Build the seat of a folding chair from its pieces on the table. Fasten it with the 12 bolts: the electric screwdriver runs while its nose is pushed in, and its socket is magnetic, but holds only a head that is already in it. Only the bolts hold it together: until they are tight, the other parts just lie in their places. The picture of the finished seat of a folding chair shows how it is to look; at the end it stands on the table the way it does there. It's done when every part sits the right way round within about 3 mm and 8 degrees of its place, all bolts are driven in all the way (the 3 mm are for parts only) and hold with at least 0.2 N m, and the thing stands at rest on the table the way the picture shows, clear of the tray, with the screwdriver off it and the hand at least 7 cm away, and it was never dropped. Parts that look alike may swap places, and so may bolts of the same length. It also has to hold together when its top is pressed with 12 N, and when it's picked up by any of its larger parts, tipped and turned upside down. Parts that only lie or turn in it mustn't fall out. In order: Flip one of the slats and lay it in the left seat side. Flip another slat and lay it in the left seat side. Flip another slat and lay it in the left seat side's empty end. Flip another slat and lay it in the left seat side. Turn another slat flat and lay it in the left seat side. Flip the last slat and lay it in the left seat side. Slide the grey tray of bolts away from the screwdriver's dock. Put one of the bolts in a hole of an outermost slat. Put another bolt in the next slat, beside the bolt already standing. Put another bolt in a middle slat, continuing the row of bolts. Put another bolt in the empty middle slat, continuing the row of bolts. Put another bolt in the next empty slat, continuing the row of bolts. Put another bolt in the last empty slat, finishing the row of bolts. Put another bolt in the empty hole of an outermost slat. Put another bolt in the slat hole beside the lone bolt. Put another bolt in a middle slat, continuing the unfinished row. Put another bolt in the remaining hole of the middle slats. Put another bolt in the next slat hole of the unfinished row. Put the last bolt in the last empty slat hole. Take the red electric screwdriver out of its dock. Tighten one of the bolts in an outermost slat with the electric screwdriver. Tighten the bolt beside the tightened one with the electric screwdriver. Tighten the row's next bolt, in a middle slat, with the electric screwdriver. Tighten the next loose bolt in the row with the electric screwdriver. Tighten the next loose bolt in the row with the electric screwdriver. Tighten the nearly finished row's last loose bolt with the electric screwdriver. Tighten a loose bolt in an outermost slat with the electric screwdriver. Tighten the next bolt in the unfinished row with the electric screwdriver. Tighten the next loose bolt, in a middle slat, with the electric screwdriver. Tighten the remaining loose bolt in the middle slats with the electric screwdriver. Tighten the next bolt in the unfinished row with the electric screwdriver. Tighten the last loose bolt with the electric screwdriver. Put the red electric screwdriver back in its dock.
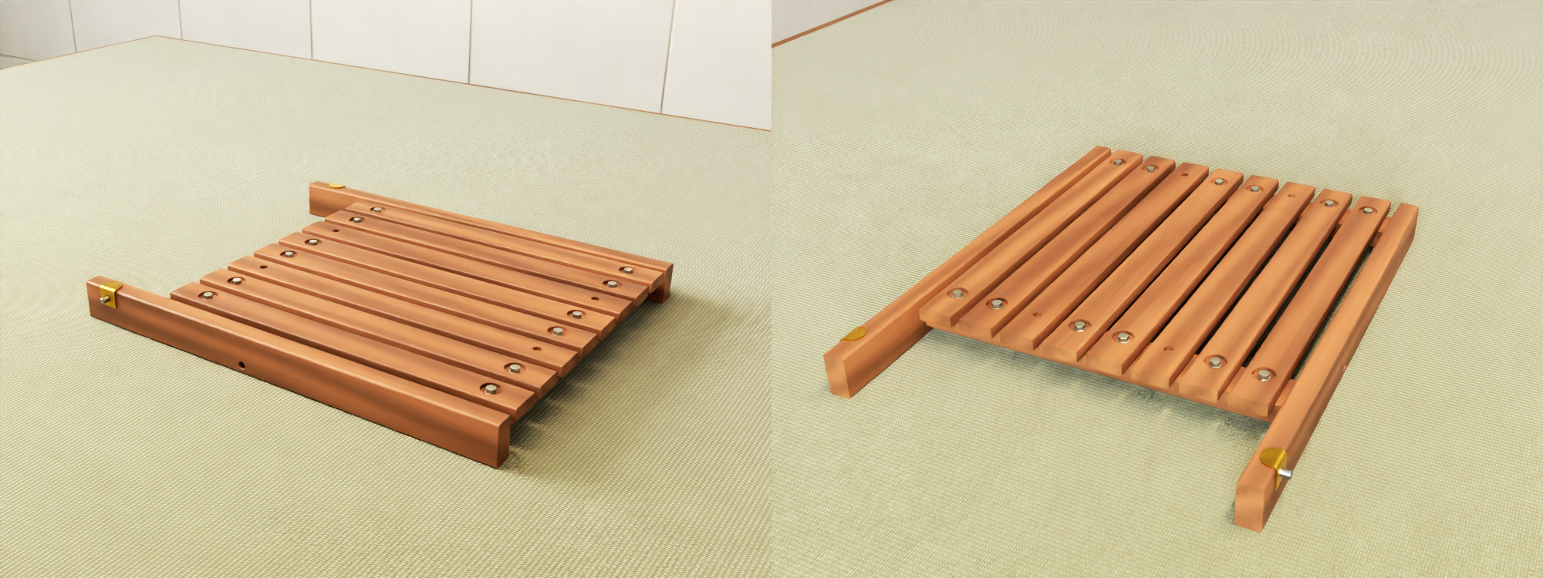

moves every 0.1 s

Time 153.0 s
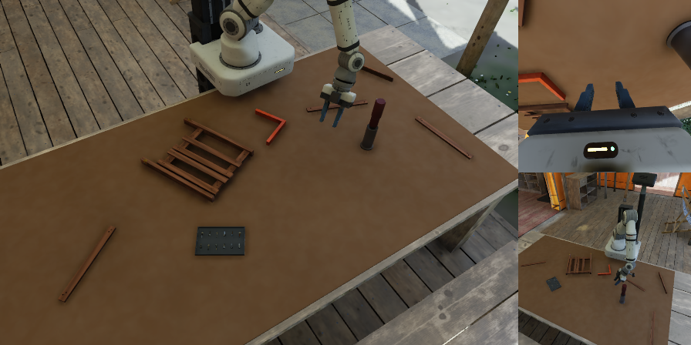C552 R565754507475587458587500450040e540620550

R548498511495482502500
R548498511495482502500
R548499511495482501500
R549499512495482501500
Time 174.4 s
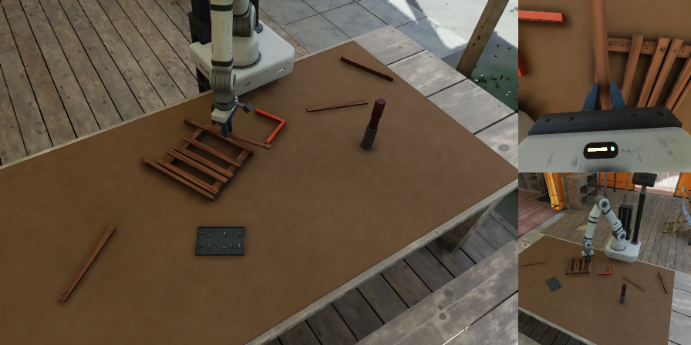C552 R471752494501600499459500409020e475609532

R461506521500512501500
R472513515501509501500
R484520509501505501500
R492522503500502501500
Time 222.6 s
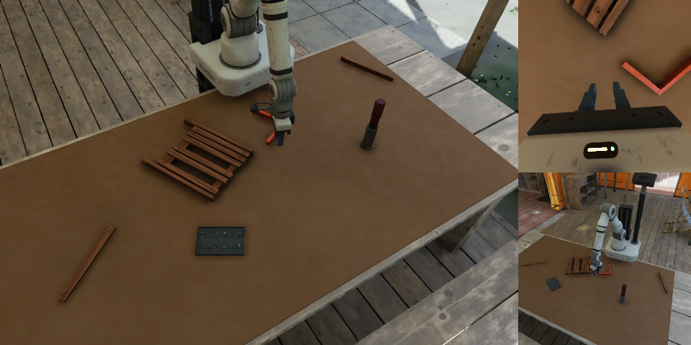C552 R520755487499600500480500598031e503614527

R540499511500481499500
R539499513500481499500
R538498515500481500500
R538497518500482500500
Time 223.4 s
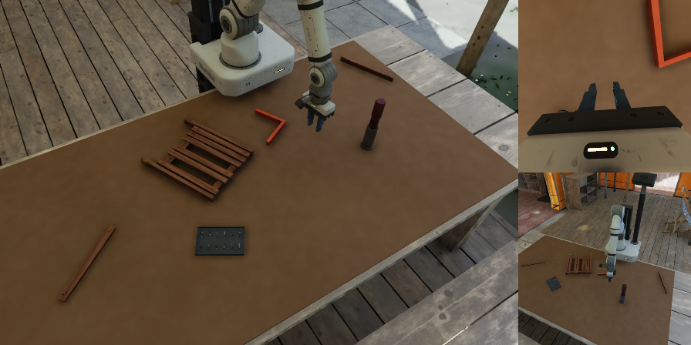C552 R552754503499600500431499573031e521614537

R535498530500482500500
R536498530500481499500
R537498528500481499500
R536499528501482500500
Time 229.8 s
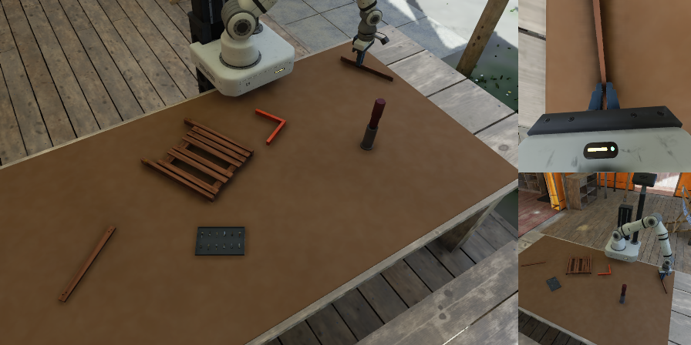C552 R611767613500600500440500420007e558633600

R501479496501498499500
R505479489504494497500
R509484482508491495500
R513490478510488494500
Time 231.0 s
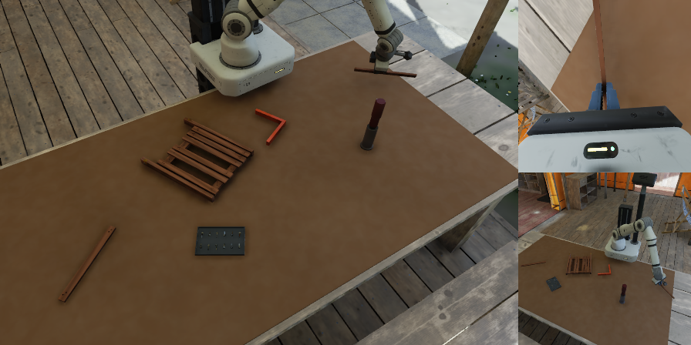C552 R623758588507590543484543411007e560633571

R509501476513487498500
R509504475513487499500
R510506474513487500500
R510508475513486501500
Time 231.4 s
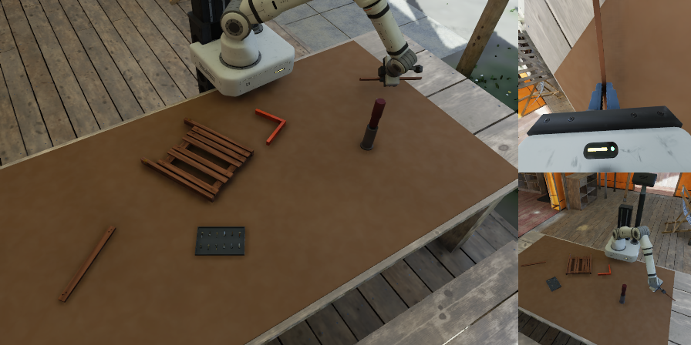C552 R627759576497579561504561421007e566644559

R509509476512487501500
R507511478510489501500
R505512482508491501500
R503513489506494501500
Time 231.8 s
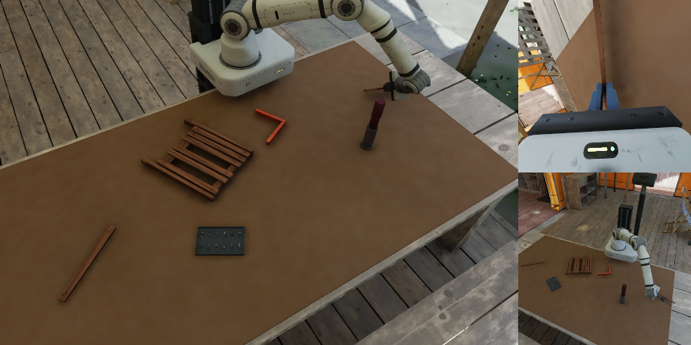C552 R630764567485569570514572432007e571661550

R501513495503497500500
R500512498501499500500
R500509500
R500505500
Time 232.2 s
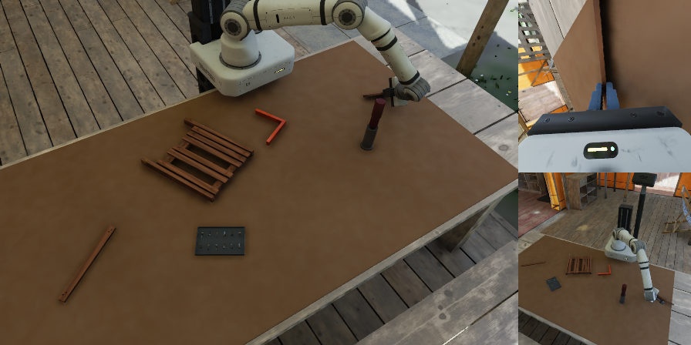C552 R630769566483568571515573434007e573668548

hold
hold
hold
R500499500500500500514
R500499500500500500507
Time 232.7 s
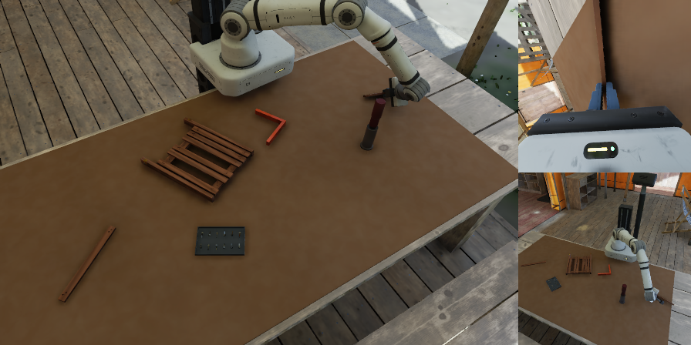C552 R630769566484568571515573434010e573668548

R500498500
R501498498
R501499496
R501500494
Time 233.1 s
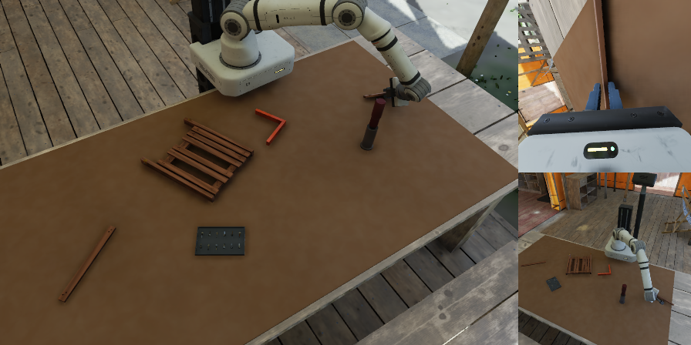C552 R631768565484568571515573434014e573668548

R500500494
R500499495
R501499495
R501499496
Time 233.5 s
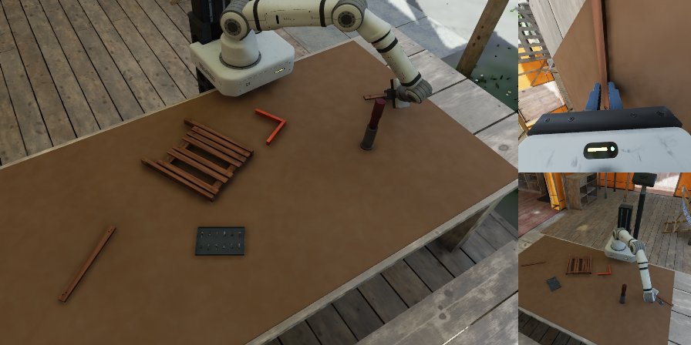C552 R631768563484568571515573434014e573669547

hold
hold
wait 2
R500498500500500500516
R500490499
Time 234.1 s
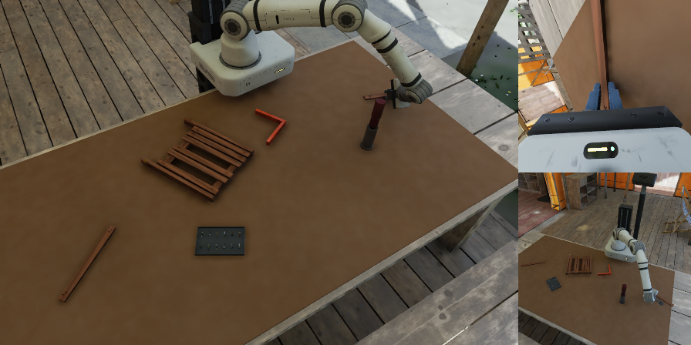C552 R631768562484568571515573434015e573669547

R501483498498500499521
R500482499493500498500
R500486502488500497500
R499491503485500497500
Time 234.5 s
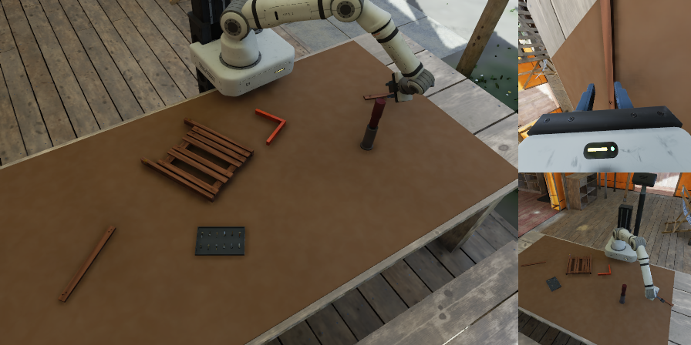C552 R631761562485575565517566427036e570660549

R499493503484500496500
R499494503483500496500
R500494504483500496500
R500494503483500496500
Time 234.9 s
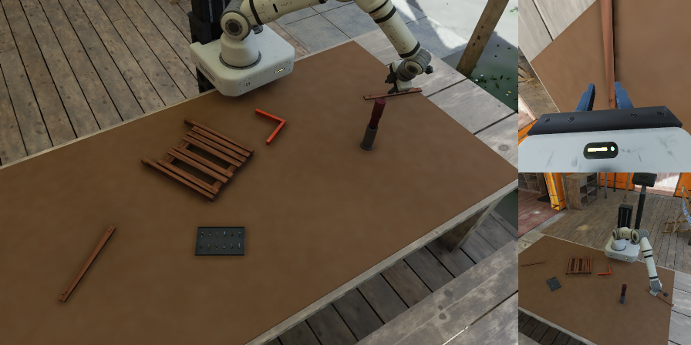C552 R631759564490589545520546413036e567648557

R500494502482499497500
R499494502482500497500
R499495503483500496500
R499497503483500496500
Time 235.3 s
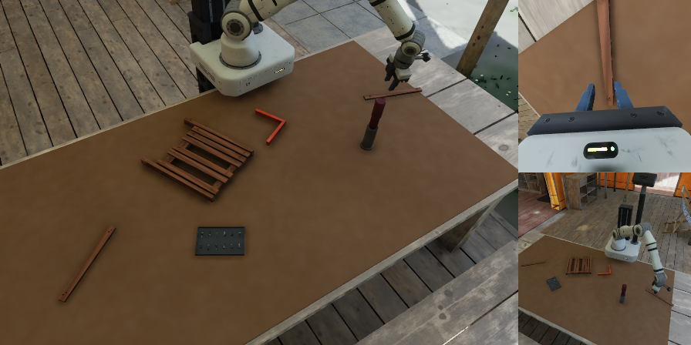C552 R630757565495598521522522405036e564639566

R499501503484500497500
R500510502487500497500
R500517501491500498500
R499521501495500499500
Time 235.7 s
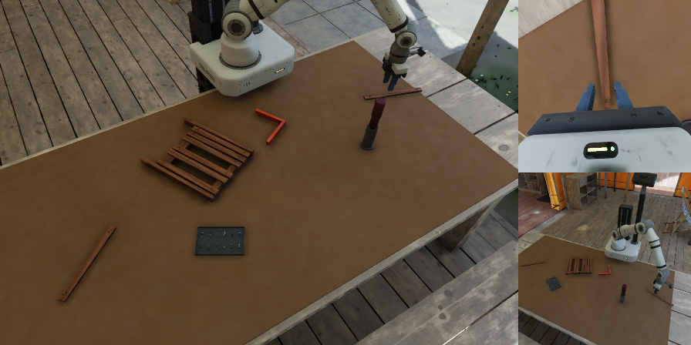C552 R630760565499600502522502403036e563637572

R499519500
R499511500
hold
hold
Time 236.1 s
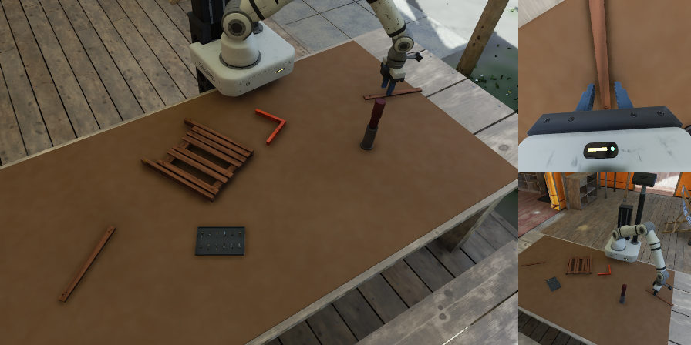C552 R630765566500600501522501402036e565640572

hold
hold
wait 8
R500502500500500500495
R500508500
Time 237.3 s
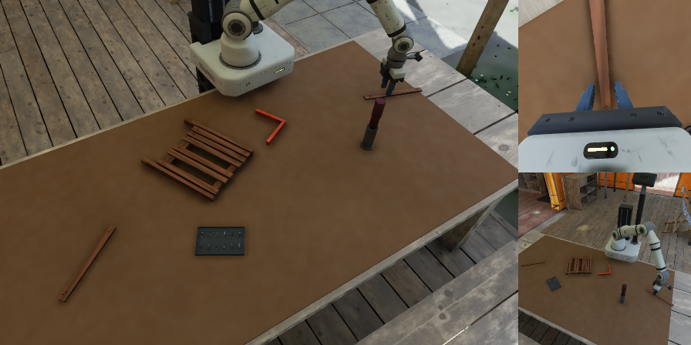C552 R630766566500600501522501403036e565640572

R501513501
R500513501
R500509501
hold
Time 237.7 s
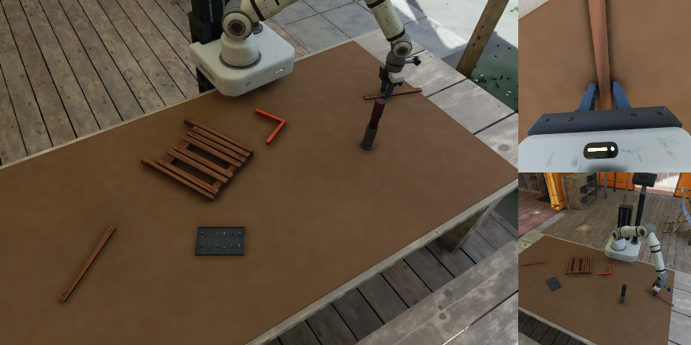C552 R630771566500600501522501402031e567643572

R500501500
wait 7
R500500500500500500485
hold
hold
hold
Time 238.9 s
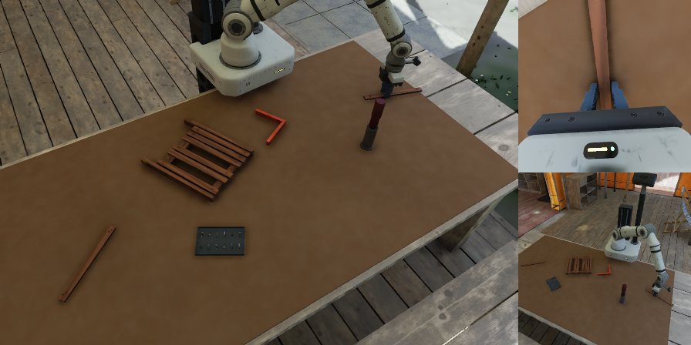C552 R630771566500600501522501403022e568644572

hold
hold
R500500500500500500494
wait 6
R500496500
R500486500
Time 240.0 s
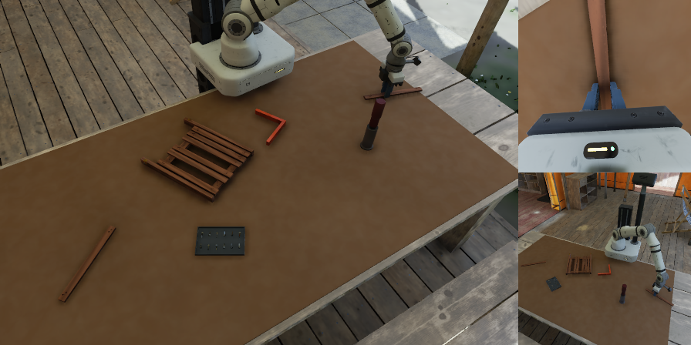C552 R630770566500600501522501402020e567643572

R498476500
R496470498500501500500
R490467495500502500500
R481465491500503500500
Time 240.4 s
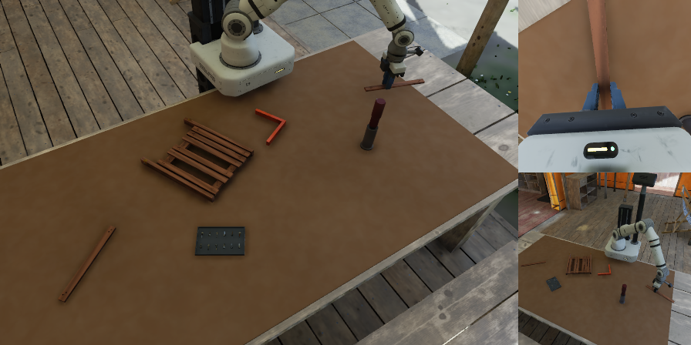C552 R627757564500600501520501402020e562635572

R472464488500503500500
R468464485500504500500
R466464484500504501500
R465464484500504501500
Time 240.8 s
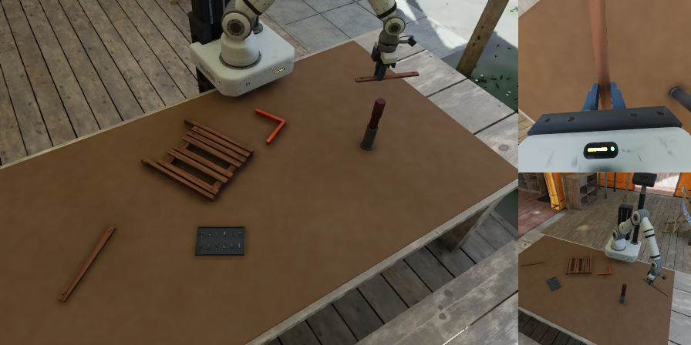C552 R614742558500600501515501401020e548621570

R465465485499504501500
R464465485499505501500
R463466485500505501500
R462467483500505500500
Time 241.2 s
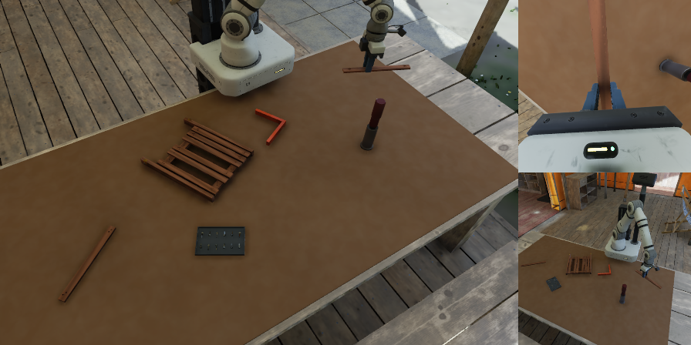C552 R598727552500600500508500400020e532609569

R461469483500505500500
R460470483500505501500
R459472482500505501500
R458475481500505501500
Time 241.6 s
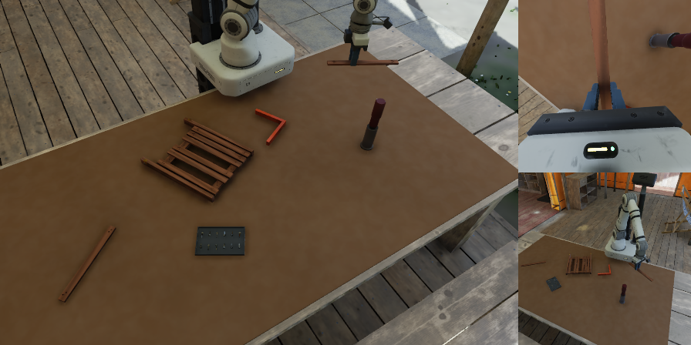C552 R581715544500600500501500400020e514601570

R456478480500505501500
R454481479500505500500
R454484479500506500500
R453486479500506501500
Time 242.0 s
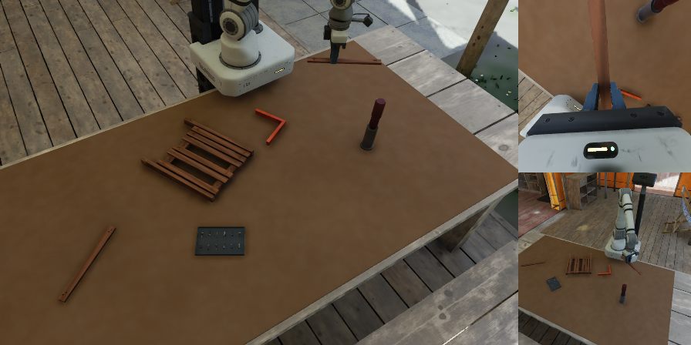C552 R562707536501600501492501400020e497597573

R454489478499506501500
R453492478499506501500
R452494478500506501500
R451497477500506501500
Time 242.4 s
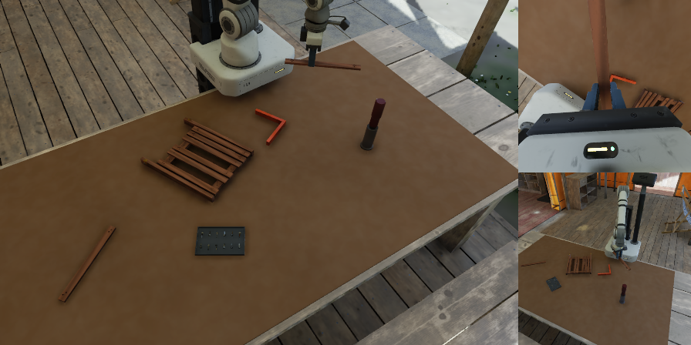C552 R544704528500600501485501401020e485595579

R451500477499506501500
R453502477499506501500
R454504477500506501500
R453506477500506501500
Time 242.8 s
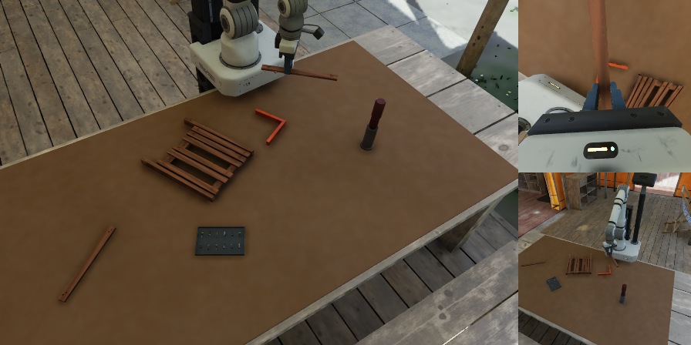C552 R522705517500600501475501403020e481595583

R452509478499506501500
R452512479499505501500
R454515479500505501500
R455518478500506501500
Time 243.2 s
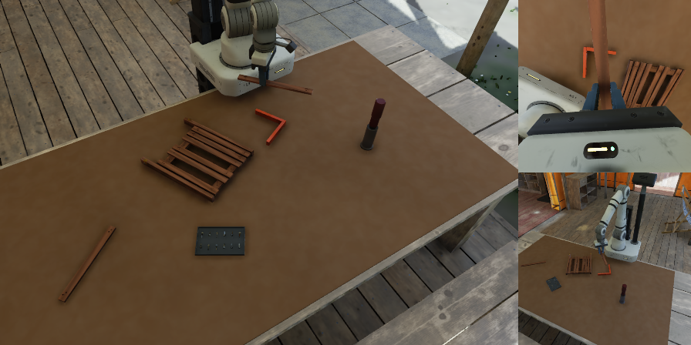C552 R502710509501600501467501405020e483595581

R455520479500506501500
R456521481499505501500
R457523480499505501500
R458526480500505501500
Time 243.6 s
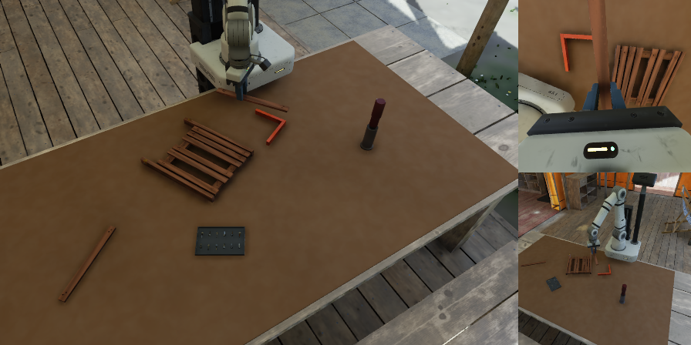C552 R484720501501600501460501408020e483596569

R460529480500505501500
R461532481499505501500
R462533482499505501500
R461533483500505501500
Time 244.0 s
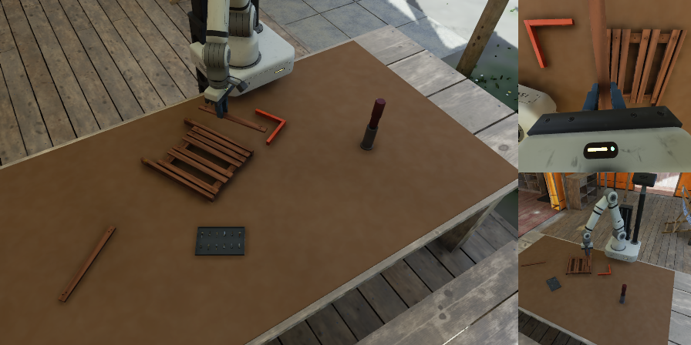C552 R468733493500600501453501412020e478600551

R461532483500505501500
R461532483500504500500
R464533484500504500500
R470534486499504501500
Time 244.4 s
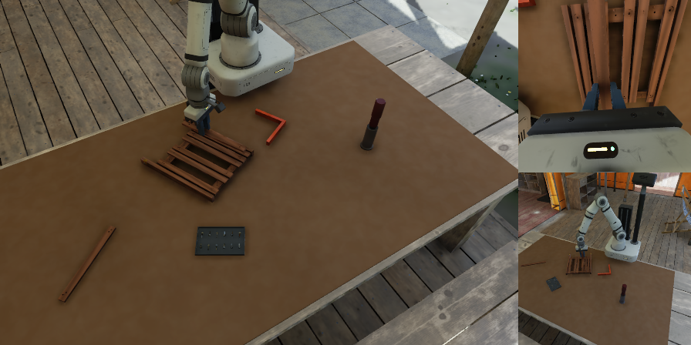C552 R453746487501600501448502415020e468608535

R478532489499503501500
R485528493
R491526496
R495523498
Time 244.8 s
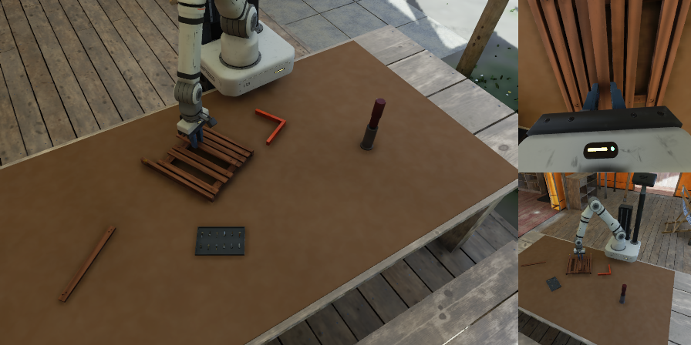C552 R447758484500600501446501416020e461616524

R498519499
R499510499
hold
hold
hold
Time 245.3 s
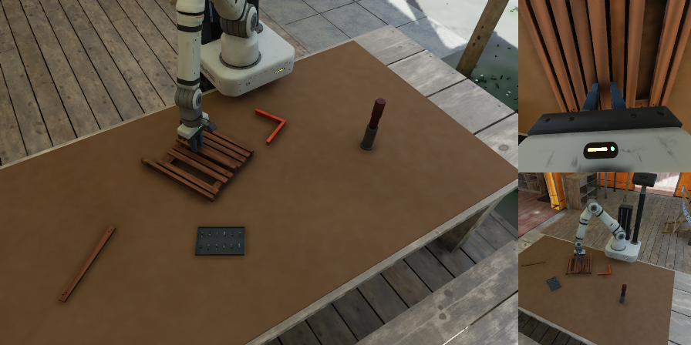C552 R447762484500600500446500416020e460619520

hold
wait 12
R500502500
R501504500
R501506499
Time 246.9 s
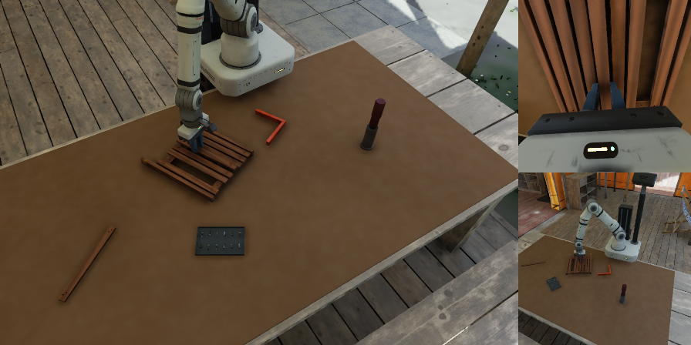C552 R447763484500600501446501416020e460620520

R501505499
R500504499
R500503500
R500503500
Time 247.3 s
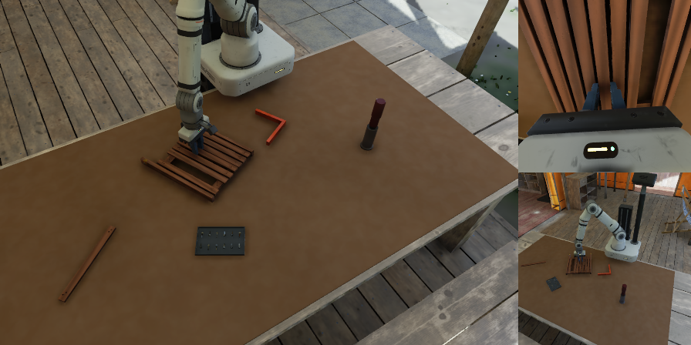C552 R447765484500600500446500416020e459621518

R500503500500500499500
hold
R500500500500500500500
hold
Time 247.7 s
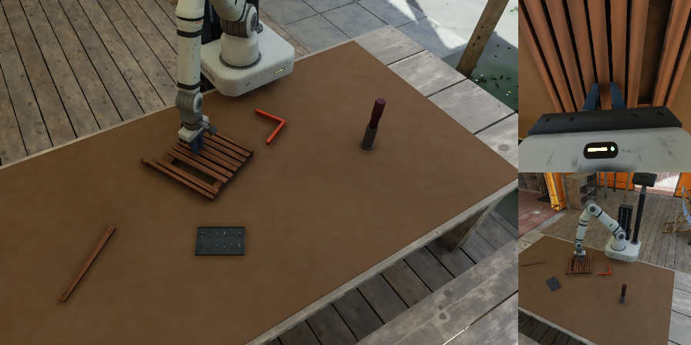C552 R447765484501600500446501416020e459621518

hold
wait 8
R500500500500500500515
R500500500500500500504
hold
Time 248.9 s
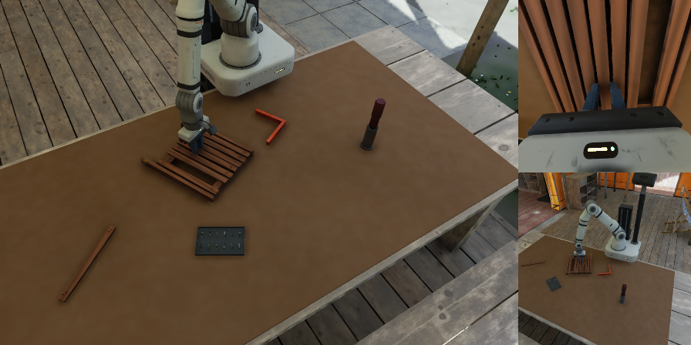C552 R447765484500600501446501416024e459621518

hold
hold
hold
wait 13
R500498500500500500476
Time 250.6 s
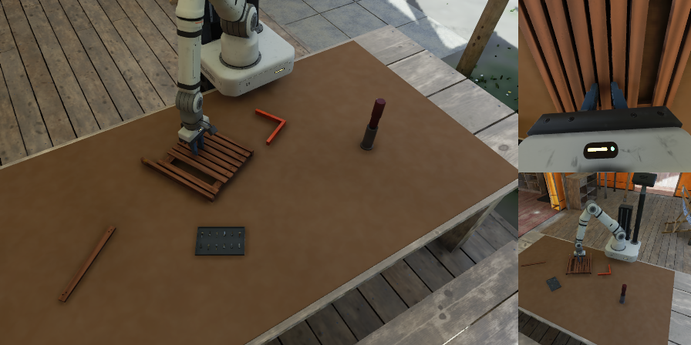C552 R447765484500600500446501416024e459621518

R499495501
R499494501
hold
hold
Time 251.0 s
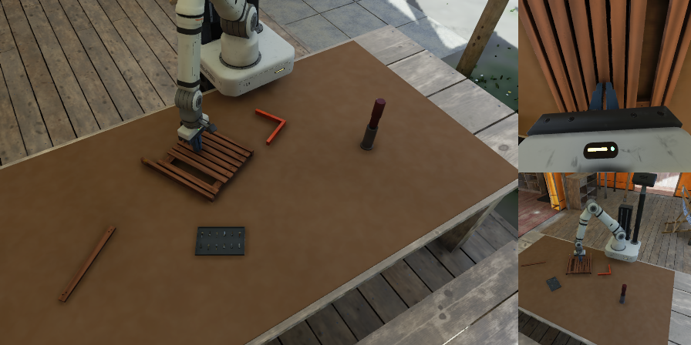C552 R447763484500600500446501416000e459620519

hold
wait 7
R500501500
R500502500
R500503500
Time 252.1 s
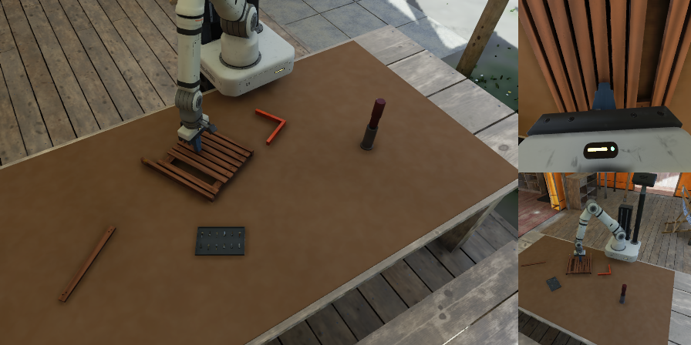C552 R447764484500600500446501416000e459620519

R500503500
R500503500
R500503499
R500504500
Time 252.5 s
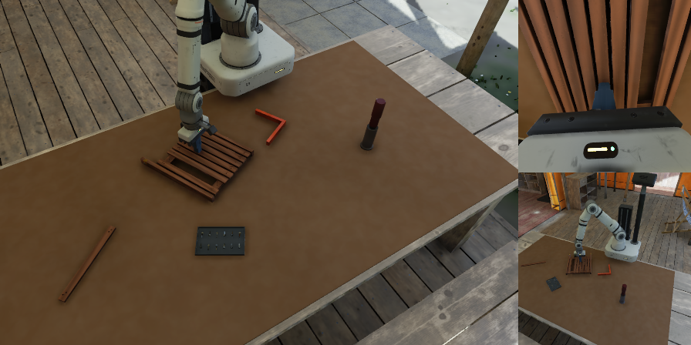C552 R447765484500600500446501416000e459621518

R500500500
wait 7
R500501500
hold
hold
hold
R499501500
hold
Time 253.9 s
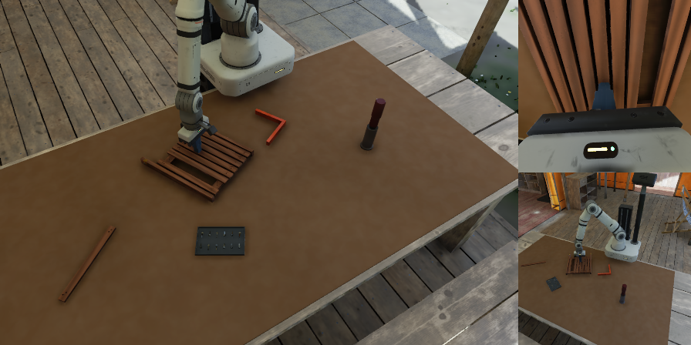C552 R447765484500600500446500416000e459621518

hold
hold
R500498500
R500496500500500500524
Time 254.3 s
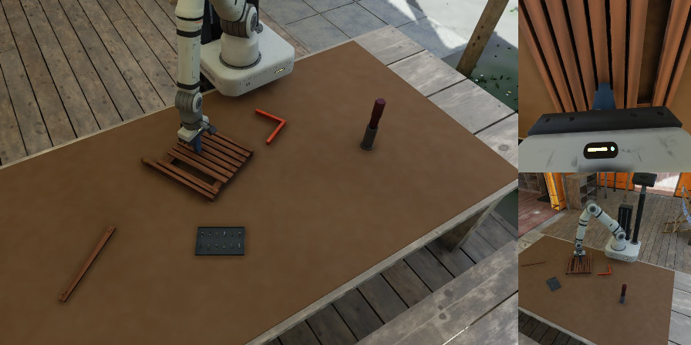C552 R447765484501600500446501416000e459621518

R501495500
R502495500
hold
hold
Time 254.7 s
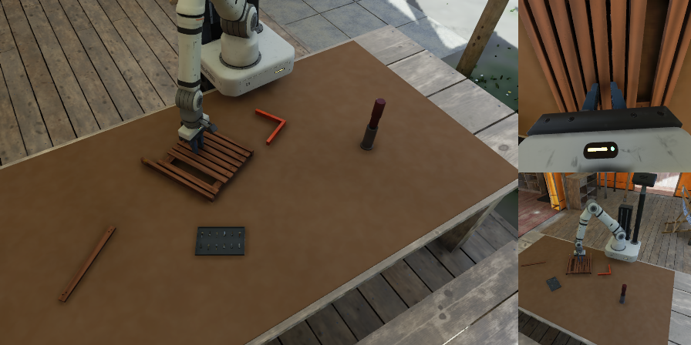C552 R447763484500600500446501416024e460620519

hold
hold
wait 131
R500495500
R500487500
